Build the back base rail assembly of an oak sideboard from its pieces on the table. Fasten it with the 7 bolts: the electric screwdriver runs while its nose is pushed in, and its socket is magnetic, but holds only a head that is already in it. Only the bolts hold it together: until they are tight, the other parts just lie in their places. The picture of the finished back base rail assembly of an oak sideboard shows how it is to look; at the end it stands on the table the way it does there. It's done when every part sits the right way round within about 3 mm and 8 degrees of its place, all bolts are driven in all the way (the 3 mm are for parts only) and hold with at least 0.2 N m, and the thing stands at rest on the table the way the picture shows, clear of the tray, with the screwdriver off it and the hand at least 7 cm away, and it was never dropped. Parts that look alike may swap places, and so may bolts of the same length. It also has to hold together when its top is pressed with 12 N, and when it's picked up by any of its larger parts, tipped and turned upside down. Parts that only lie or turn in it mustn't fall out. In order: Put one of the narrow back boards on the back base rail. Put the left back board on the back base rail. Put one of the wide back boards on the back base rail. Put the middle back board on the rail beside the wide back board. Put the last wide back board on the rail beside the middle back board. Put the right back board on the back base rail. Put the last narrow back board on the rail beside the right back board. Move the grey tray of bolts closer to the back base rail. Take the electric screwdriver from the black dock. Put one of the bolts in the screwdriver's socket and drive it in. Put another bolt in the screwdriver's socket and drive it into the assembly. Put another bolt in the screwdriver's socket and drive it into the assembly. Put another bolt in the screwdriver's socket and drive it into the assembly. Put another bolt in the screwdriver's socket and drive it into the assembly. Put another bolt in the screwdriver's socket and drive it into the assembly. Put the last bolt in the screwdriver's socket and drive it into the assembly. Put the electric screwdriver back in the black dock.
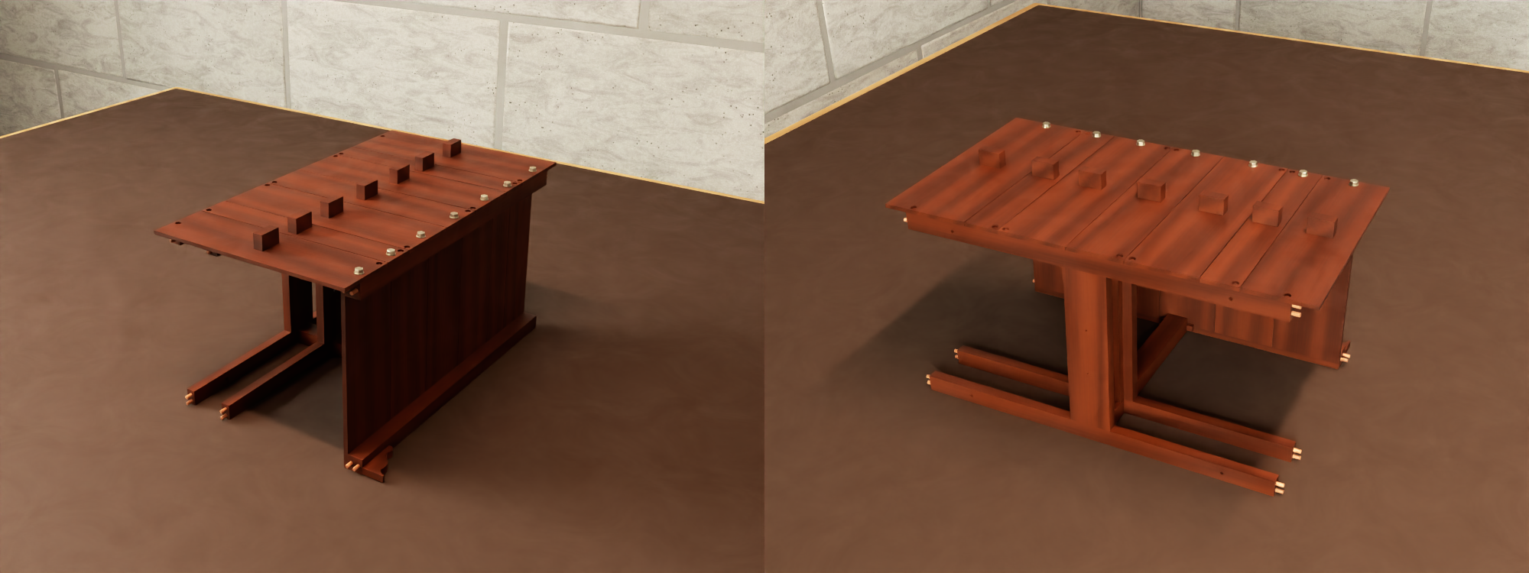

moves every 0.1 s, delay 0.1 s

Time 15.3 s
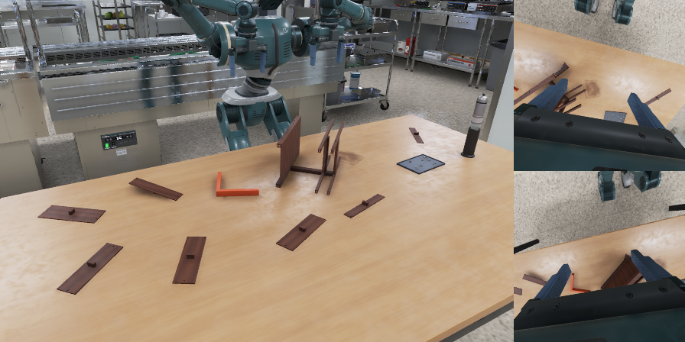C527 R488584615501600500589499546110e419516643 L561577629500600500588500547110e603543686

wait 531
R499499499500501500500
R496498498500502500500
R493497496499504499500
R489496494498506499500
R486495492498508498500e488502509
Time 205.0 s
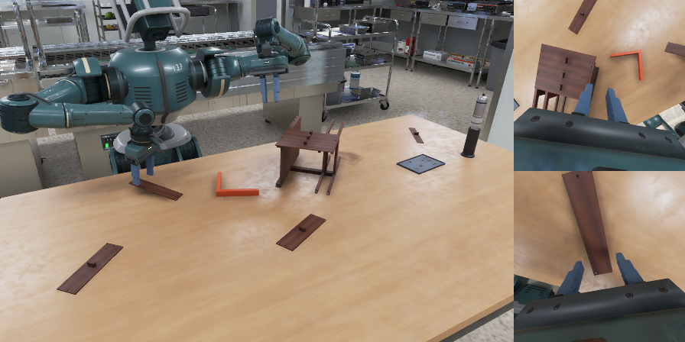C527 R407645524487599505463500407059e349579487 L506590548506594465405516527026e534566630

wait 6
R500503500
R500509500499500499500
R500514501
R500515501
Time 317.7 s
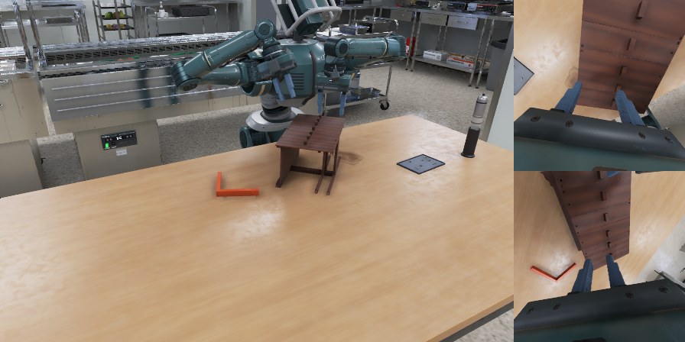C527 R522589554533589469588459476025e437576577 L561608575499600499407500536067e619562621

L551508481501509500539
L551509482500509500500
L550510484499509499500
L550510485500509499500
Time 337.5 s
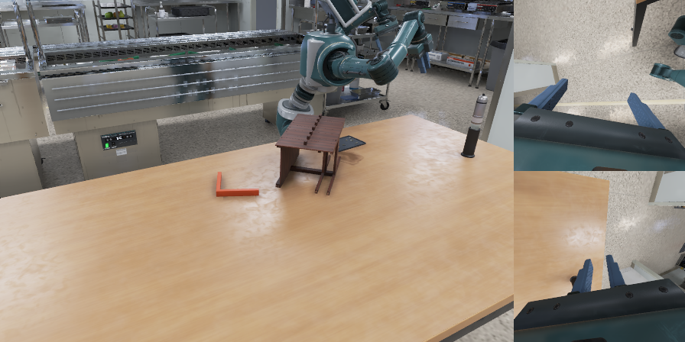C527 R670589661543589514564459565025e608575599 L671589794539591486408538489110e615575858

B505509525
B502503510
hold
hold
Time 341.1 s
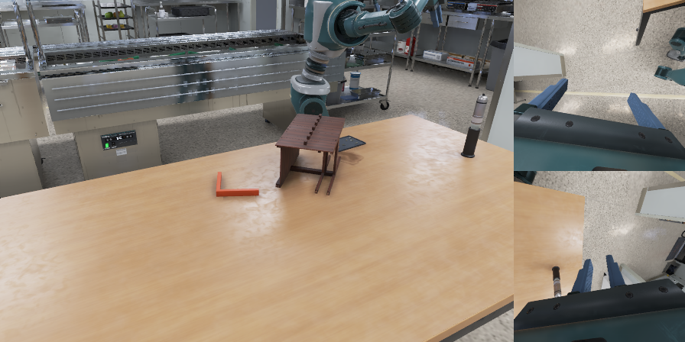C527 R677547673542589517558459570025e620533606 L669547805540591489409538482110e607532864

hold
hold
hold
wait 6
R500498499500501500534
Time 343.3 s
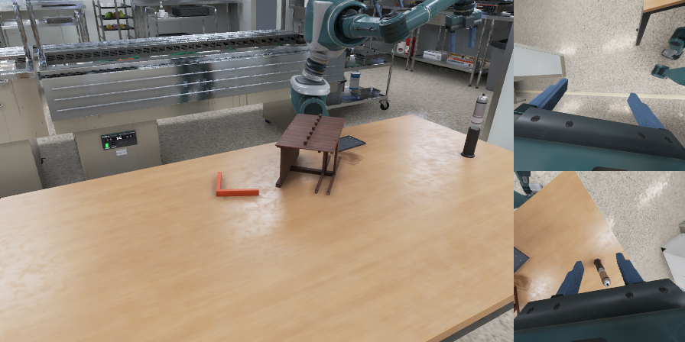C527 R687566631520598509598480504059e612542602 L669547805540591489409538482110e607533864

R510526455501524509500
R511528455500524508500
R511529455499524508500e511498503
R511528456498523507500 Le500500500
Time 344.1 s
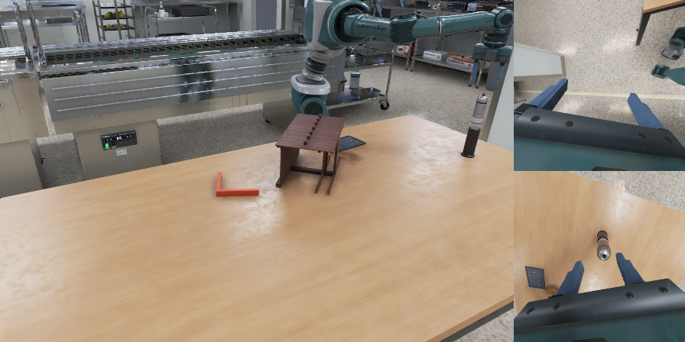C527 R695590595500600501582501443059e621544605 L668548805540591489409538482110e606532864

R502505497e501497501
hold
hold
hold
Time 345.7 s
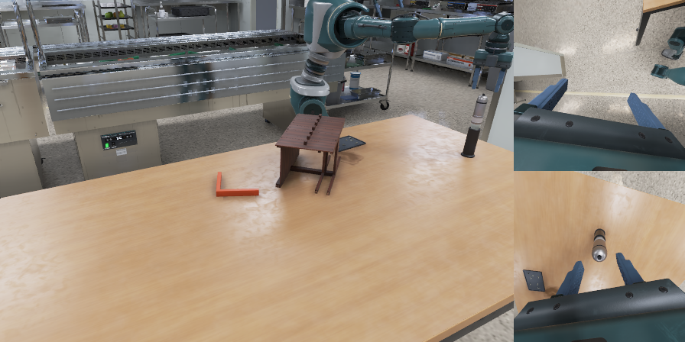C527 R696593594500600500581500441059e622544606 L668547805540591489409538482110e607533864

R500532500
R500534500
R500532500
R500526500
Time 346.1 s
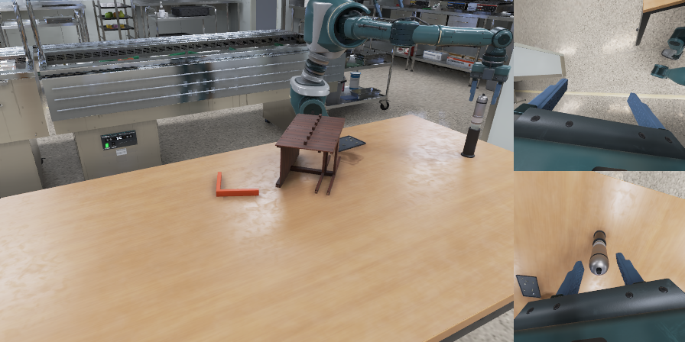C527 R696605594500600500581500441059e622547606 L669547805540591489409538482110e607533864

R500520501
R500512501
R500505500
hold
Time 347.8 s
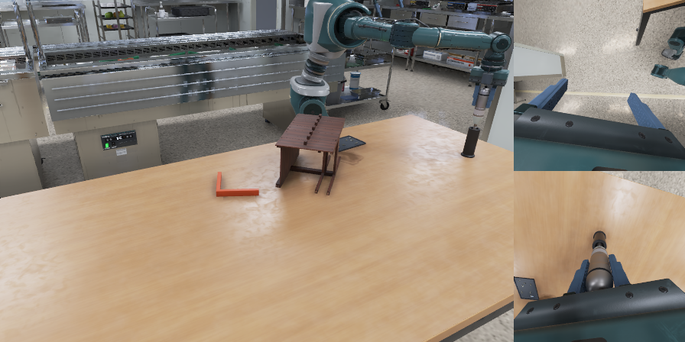C527 R696605594500600500581500441034e622547606 L669547805540591489409538482110e607533864

R500460501
R500461500
R500468499
R501478500
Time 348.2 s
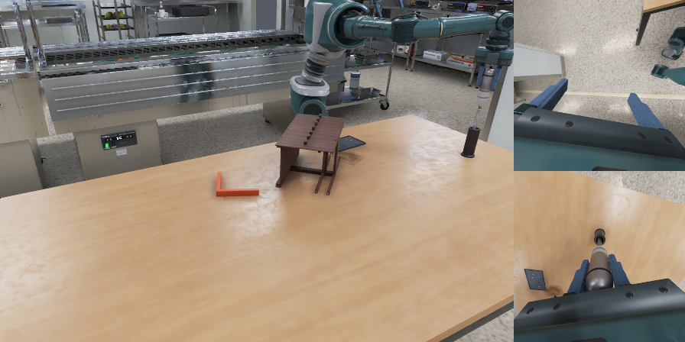C527 R696588594500600500581500441034e622544606 L669547805540591489409538482110e607533864

R501487501
hold
hold
hold
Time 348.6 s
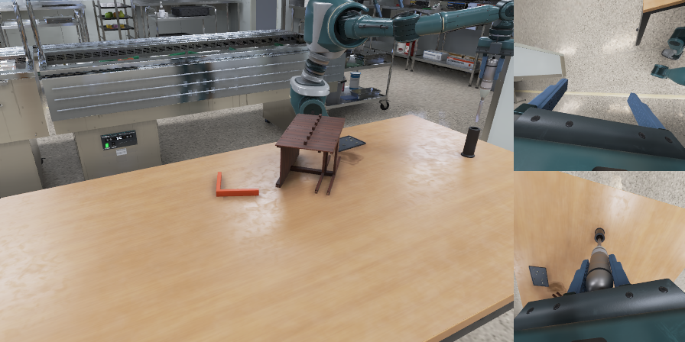C527 R696582594500600500581500441034e623542607 L669547805540591489409538482110e607533864

hold
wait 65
R499494502500500499500
R498486507500500498500e495494498
R496479518501500497500
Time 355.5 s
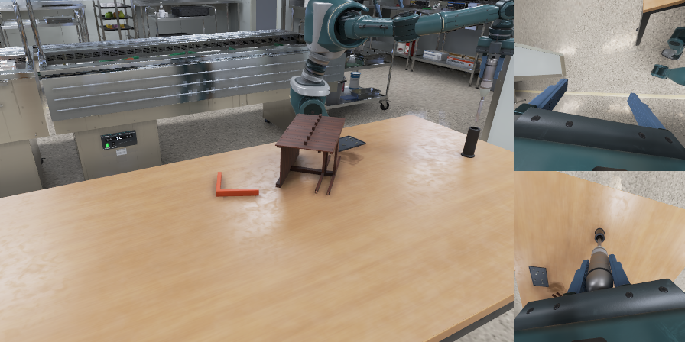C527 R696581594501600500581499441034e623542607 L669547805540591489409538482110e607533864

R493476532502500495500 L499500501
R490476543503500492500
R488476549504500491500
R487477552504500491500
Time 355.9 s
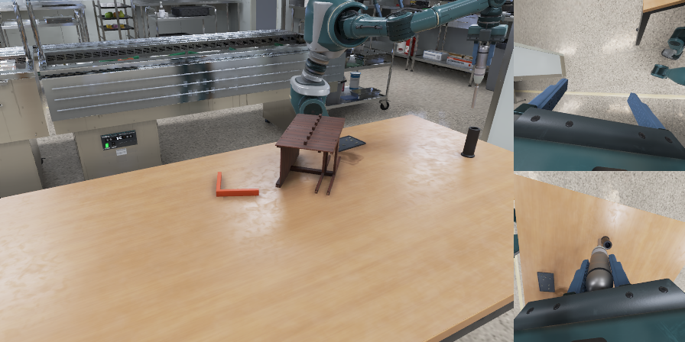C527 R693572608510599503580494441034e617541604 L668547805540591489409538482110e606533864

R488479551504500491500
R489480552505500491500
R488480552505500491500
R489480552504500491500
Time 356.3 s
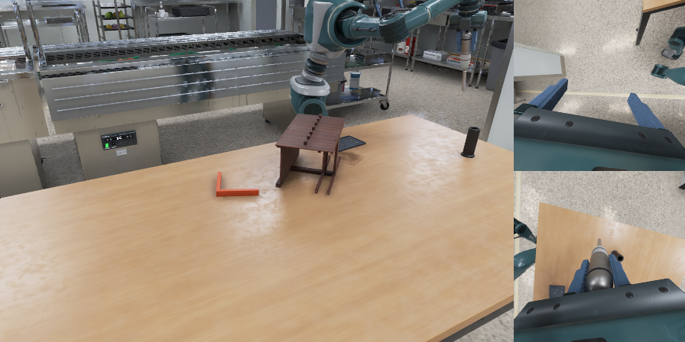C527 R688563630523597508579487440034e611542602 L668547805540591489409538482110e606533864

R488480552504500491500
R489480553504500491500
R488480553504500491500e505491503
R489481551504499491500
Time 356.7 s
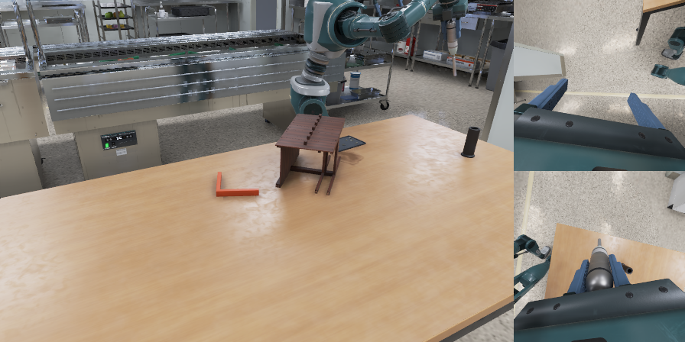C527 R683556651535593513577479439034e611541602 L668547805540591489409538482110e606533864

R489480548504499491500
R491483540504500493500
R494488529503500494500
R497493517
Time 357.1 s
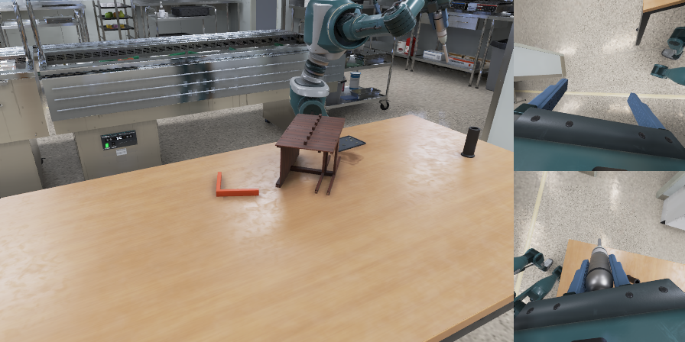C527 R678549670545587517574474438034e615536605 L668547805540591489409538482110e607534863

hold
hold
R500499500
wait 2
R500499500500500499500 B498499497
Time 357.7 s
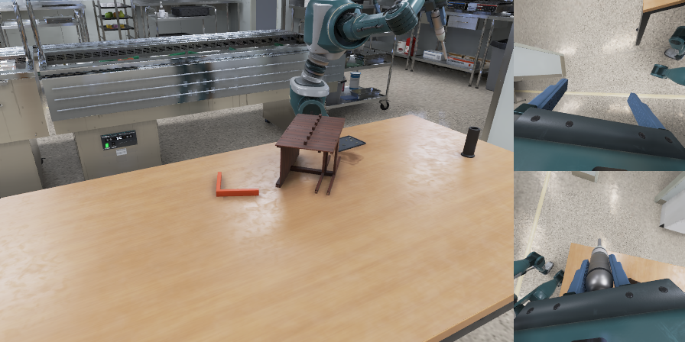C527 R678548673547586518574473438034e617535605 L668547805540591489409538482110e607534864

B491496486
B480493469
B468489453
B459487441
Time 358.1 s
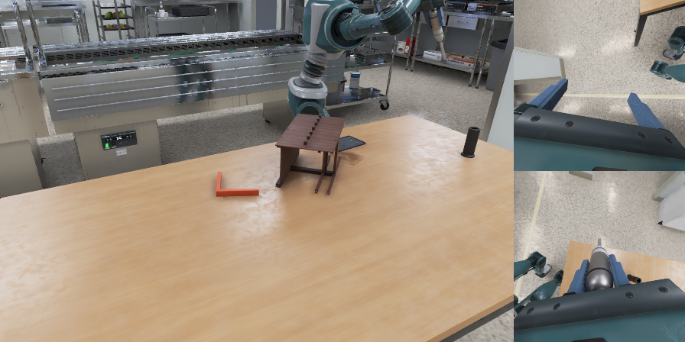C527 R672548667548586516571473435034e608535602 L668548800539591487408537486110e609534860

B455485433
B454485431
B456486434
B461488442
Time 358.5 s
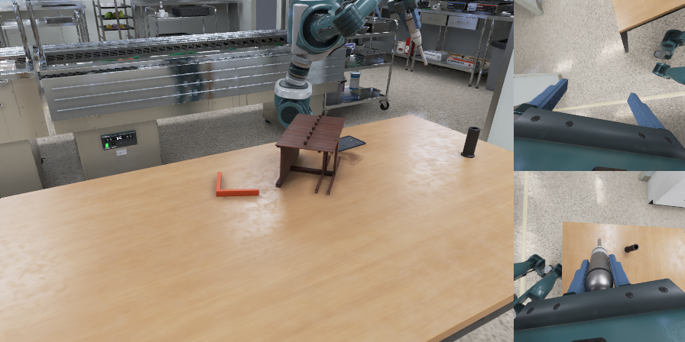C527 R639548643550586507558473423034e564535592 L660547774536591480407538504110e614534845

B469490454
B479493468
B491496485
B498496492
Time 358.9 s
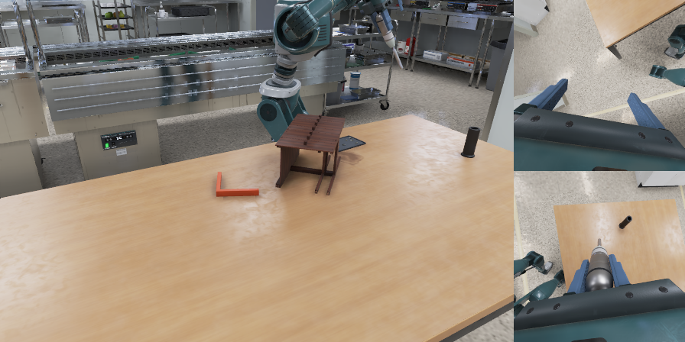C527 R612548630551586500546472416034e531535590 L651547757534591476409538517110e616534834

B498492488
B494485476
B490477465
B488472456
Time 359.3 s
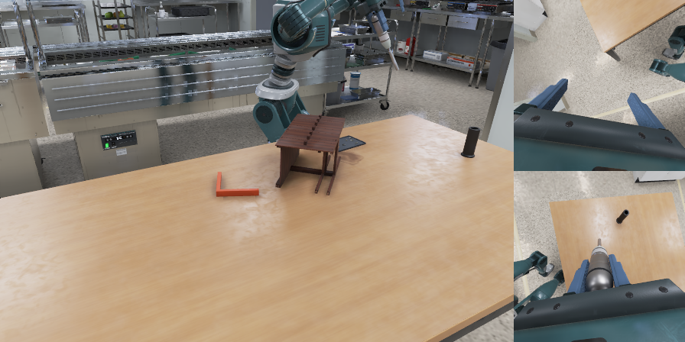C527 R607548625551586498543472414034e523535588 L651548750532591474410538520110e618534828

B486469451
R500499501 B485466446
B485466445
B485466445
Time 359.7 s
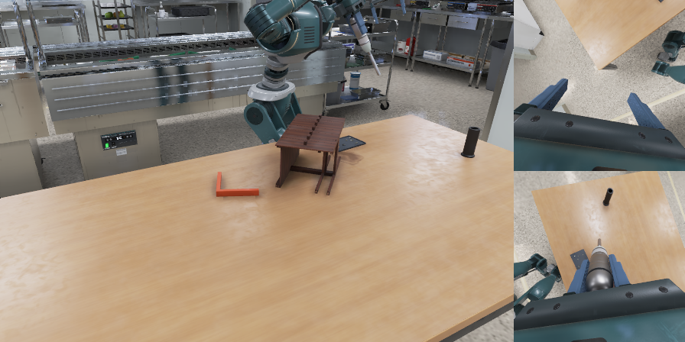C527 R582548606550586491530472409034e495535581 L644547724528591470413538533110e622534806

B486468450
B487472455
B489476462
B492482471
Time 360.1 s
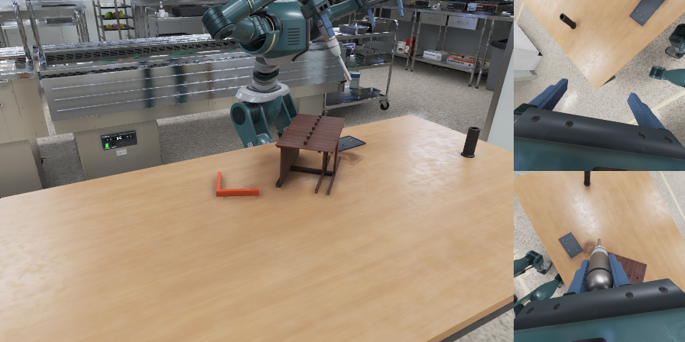C527 R553548590548586483516473405034e463535578 L632547697524591466419538545110e623534781

B496489482
B499495491
B501496494
B503492489
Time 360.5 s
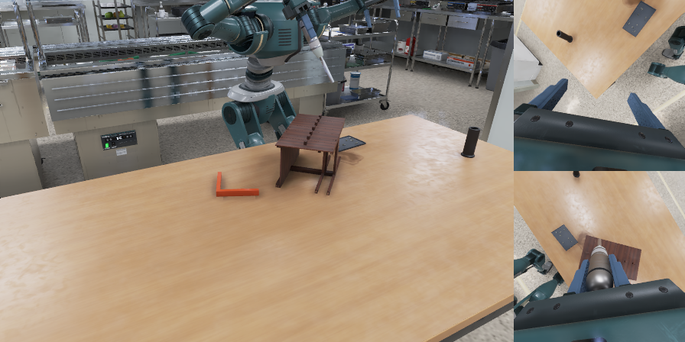C527 R541548585547586480510473404034e450535579 L626547687522591465422538550110e622534772

B506485480
B508478471
B510472464
B511468459
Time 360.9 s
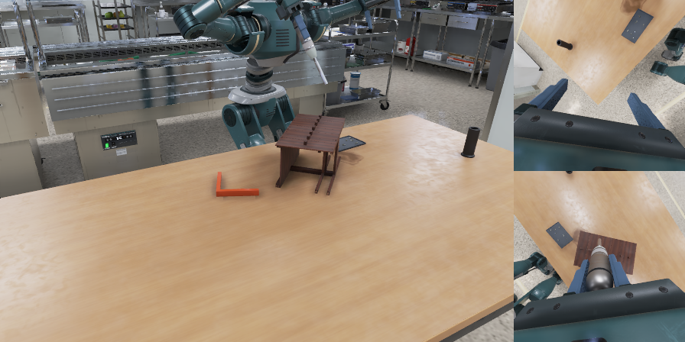C527 R533548578546586478505472404034e442535576 L624547675519591463425538554110e624534760

B512465455
B512463452
B512464451
B512464452
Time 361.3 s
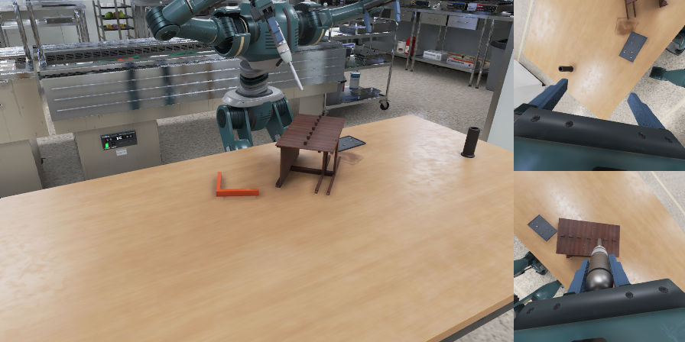C527 R511548562543586472493473404034e421535572 L613547647515591461433538563110e625534731

B512466455
B511470460
B510474465
B508479473
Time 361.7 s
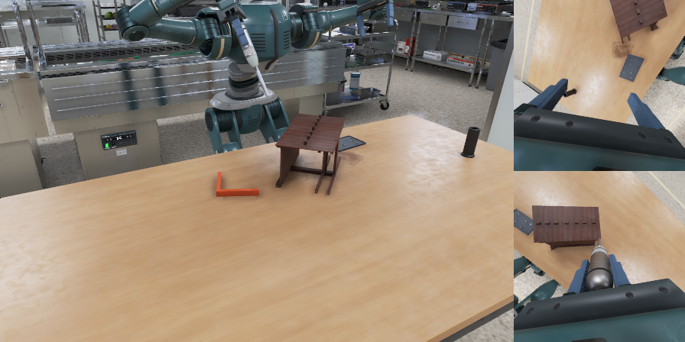C527 R487548549539586467480473406034e399535571 L599547619509591460442538572110e622534701

B505485480
B503492489
hold
hold
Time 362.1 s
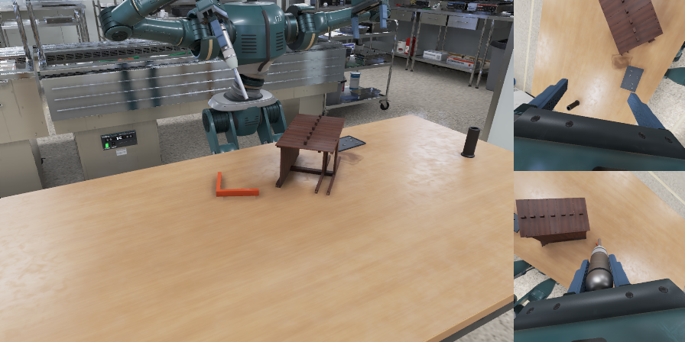C527 R474548544537586465474473407034e388535571 L591547607507591459446538575110e619534687

hold
hold
hold
hold
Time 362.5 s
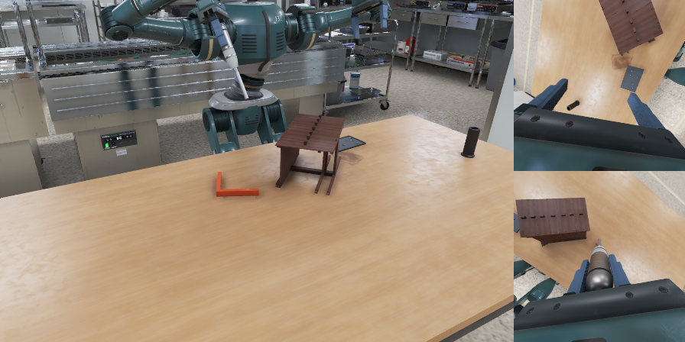C527 R475548544536586464474472407034e389535571 L592547607507591459446538575110e619534687

hold
hold
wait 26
R503498502500500500500 L500500500500500500460
R509495506501500501500 L500499501501500500460
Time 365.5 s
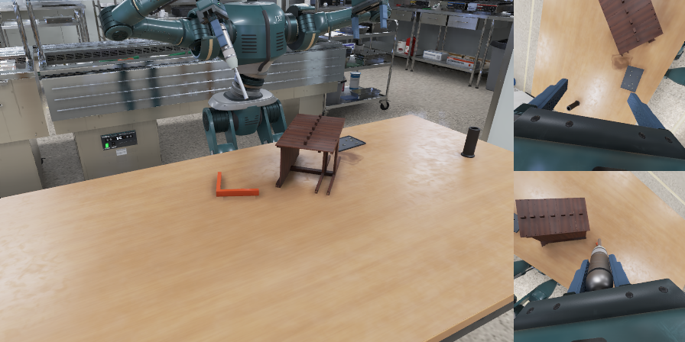C527 R475548544536586464474473407034e388535571 L592547607507591459446538575108e619534687

R520495512503500503500 L499506502502501499460
R531497519505500505500 L498519503504502498460
R541501524507500507500 L497535504506503498460
R545503527507500508500e550470479 L496546505507503498460
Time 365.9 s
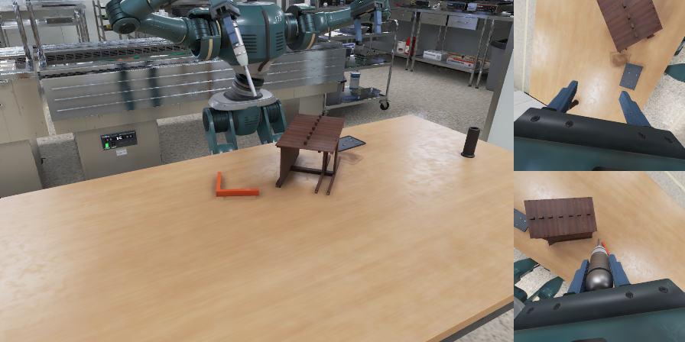C527 R485547550532590469476476406034e396529566 L591552608508593463448536578072e620534687

R548505530507500508500 L496554506508504498460
R547505530507500507500 L496554506508504498460
R547505529508500507500e558478491 L495555505507504498460
R547505528508500507500 L495554505507504498500
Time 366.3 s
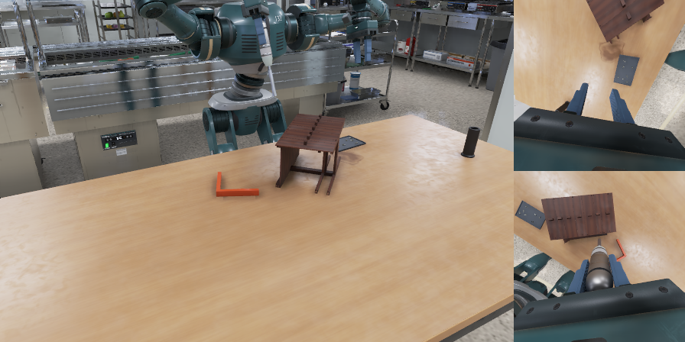C527 R505549562520596480478484404034e420517558 L589575610509596473454528584036e620540688

R548505528508500507500 L496555506508504498500
R548506529508499507500 L496555505508504498500e502510492
R546506528507499507500 L496555505507503499500
R543506527507500507500 L496554505507503499500
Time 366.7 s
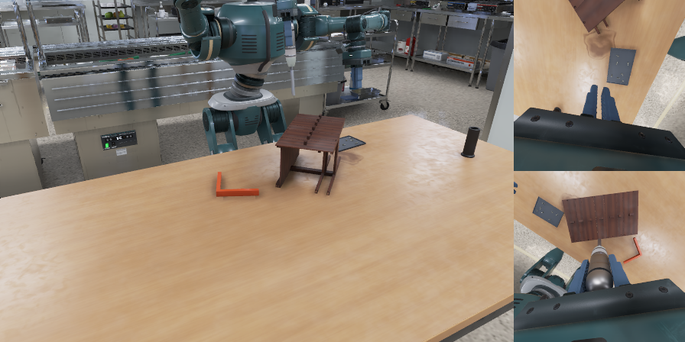C527 R525552574509599491480493402034e446511558 L588598612510598484459519589009e621545686

R537504523506500506500 L496554505507504499500
R527503516504500504500e533497511 L496553505507504498500
R515501510502500502500 L496553505507504498500
L495554505507504499500
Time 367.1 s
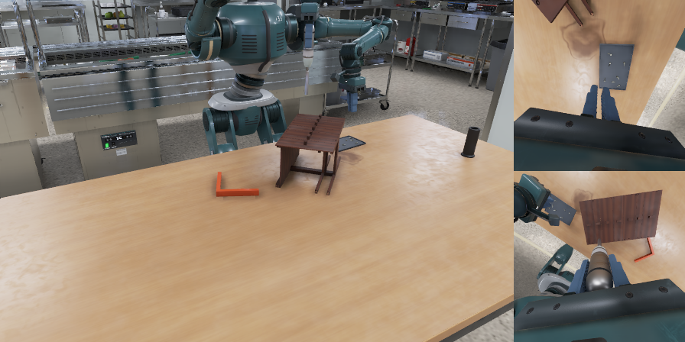C527 R539554583500600499480499402034e466510562 L586621614512599494465510593009e622552679

L496554504507503499500e498518477
L497551504506503499500
L498541503504502499500
L498530502502501500500
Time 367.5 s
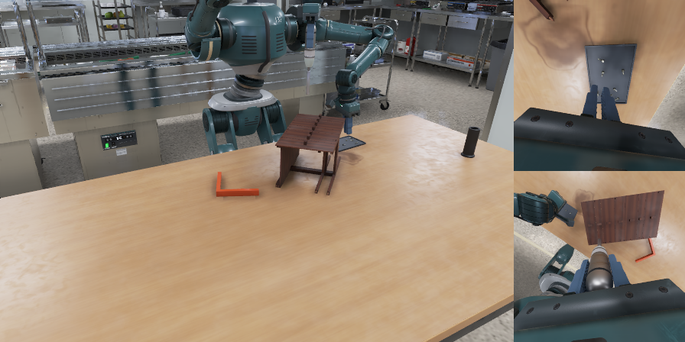C527 R539554583500600499480499402034e468511563 L584644616513599503469501595009e621560670

L499517500501501500500
L500507500
L500501500500500500500
hold
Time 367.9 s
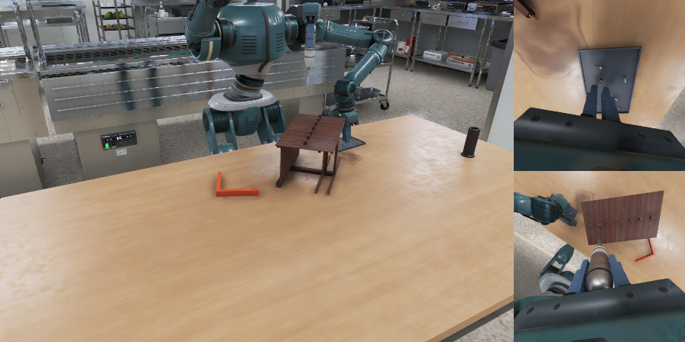C527 R539554583500600499480499402034e468511563 L584650616513599505470500595009e620564667

hold
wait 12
L500501500500499500500
L501505500500497500500
L501508500500496500500
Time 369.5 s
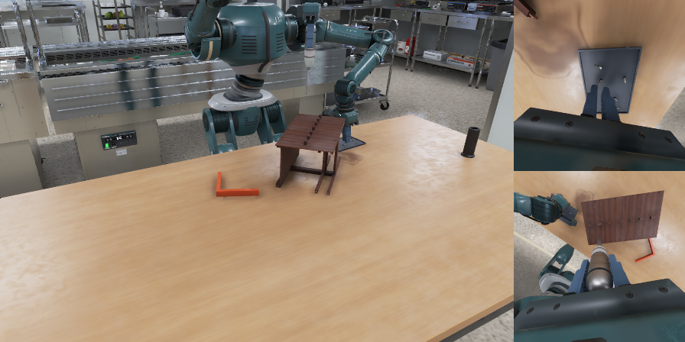C527 R539554583500600499480499402034e468511563 L584650616513599505469500595009e620564667

L500508501
L500506501500499500500
L500505500
L500504500
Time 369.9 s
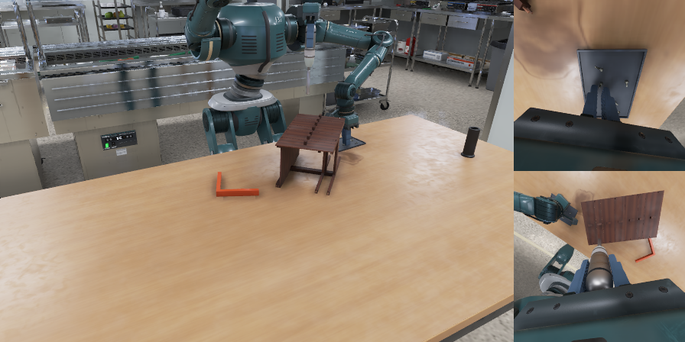C527 R539554584500600499480499402034e468511563 L584653616513599505466500594009e619565666

hold
hold
L500501500500500500491
hold
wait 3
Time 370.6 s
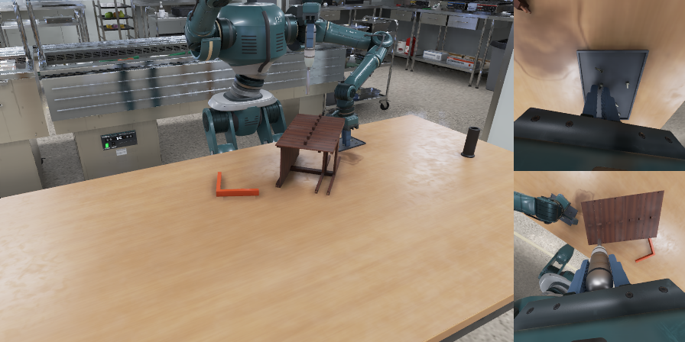C527 R539554584501600499480499402034e468511563 L584654616513599505466500594009e619566666

hold
L500499501
L500494501
L500489500
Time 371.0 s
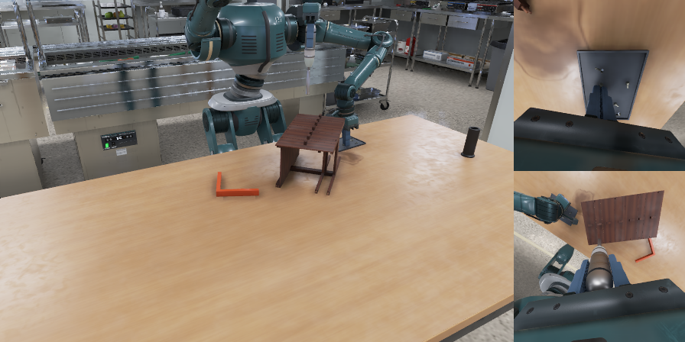C527 R539554583500600499480499402034e468511563 L584654616513599505466500594002e619566666

R500499500 L500488500
L500491500
L500495500
hold
